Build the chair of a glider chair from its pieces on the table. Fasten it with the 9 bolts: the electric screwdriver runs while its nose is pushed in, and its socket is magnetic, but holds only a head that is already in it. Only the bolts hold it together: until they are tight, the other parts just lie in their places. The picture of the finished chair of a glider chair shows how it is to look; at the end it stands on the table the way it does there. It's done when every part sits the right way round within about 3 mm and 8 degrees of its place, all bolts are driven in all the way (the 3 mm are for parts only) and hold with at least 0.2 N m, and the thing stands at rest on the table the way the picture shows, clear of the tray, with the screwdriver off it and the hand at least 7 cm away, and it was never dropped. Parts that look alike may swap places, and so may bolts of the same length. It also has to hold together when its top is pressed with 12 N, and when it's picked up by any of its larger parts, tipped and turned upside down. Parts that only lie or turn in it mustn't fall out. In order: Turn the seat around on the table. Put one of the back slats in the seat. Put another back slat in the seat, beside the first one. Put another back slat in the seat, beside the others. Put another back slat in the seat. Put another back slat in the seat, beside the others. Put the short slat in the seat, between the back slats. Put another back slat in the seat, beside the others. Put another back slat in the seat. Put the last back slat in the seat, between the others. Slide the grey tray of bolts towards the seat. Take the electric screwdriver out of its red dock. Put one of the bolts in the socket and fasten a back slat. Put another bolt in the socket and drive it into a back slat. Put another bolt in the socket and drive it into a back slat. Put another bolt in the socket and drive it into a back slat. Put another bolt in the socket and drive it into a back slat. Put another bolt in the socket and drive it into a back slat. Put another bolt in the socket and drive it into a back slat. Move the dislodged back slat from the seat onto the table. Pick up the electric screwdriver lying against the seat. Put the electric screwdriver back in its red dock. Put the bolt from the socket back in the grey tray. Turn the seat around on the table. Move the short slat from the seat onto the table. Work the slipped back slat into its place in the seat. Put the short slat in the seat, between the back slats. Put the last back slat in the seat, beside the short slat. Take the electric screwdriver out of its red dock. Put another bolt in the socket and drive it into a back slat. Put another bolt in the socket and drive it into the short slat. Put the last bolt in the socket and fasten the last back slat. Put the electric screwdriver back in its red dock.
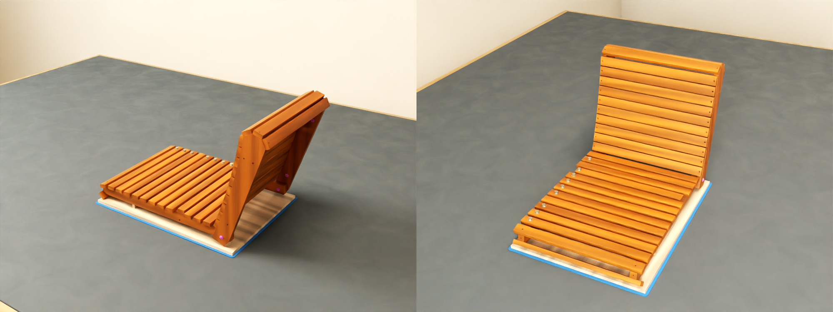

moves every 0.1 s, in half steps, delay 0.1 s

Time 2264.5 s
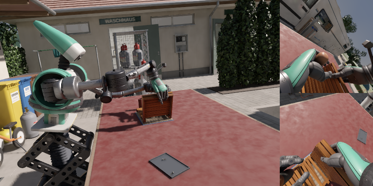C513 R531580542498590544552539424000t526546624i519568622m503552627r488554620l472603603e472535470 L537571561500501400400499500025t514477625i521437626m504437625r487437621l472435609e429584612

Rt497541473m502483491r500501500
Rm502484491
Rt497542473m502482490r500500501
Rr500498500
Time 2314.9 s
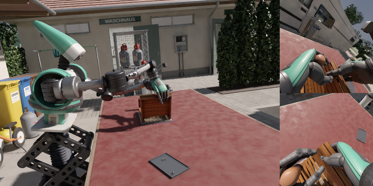C513 R531580541499590544550539423000t529549623i519573623m504553626r488552619l472603603e472535468 L538573548501523403400500499040t511493624i521438626m504437625r487437621l472435609e432580613

hold
hold
hold
hold
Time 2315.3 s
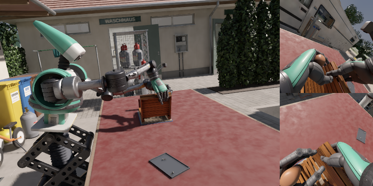C513 R531580541499590544550539422000t528548623i519573623m504553626r488552619l472603603e472535469 L538573548501523403400500499040t511492624i521438626m504437625r487437621l472435609e432580613

hold
hold
hold
hold
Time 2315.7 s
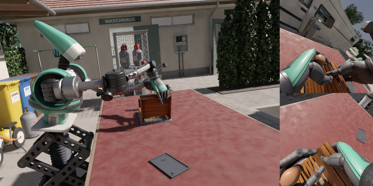C513 R531580541499590544550538422000t528548623i519573623m504553626r488552619l472603603e472535469 L538573548501523403400500499040t511492624i521438626m504437625r487437621l472435609e432580613

hold
hold
hold
hold
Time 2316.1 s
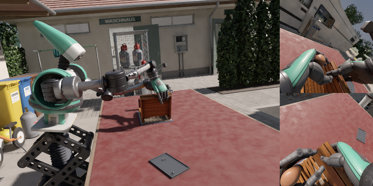C513 R531580541499590544550539422000t528548623i519573623m504553626r488552619l472603603e472535469 L538573548501523403400500499039t511492624i521438626m504437625r487437621l472435609e432580613

R493498517496494499500t494541474
hold
hold
Rt494538474m501484491
